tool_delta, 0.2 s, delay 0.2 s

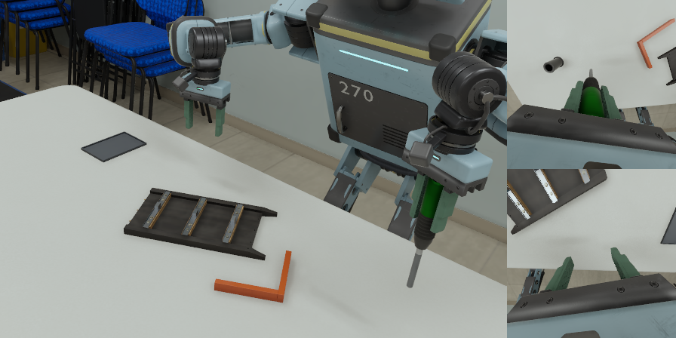R -76 560 1159, 1 100 0, -92 0 40, 70. L 295 432 643, 0 100 0, -52 0 85, 31. Base. Camera 1461, 4 50 87, 100 -8 0

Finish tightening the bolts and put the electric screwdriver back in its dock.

R500500500 L479412501500501499469
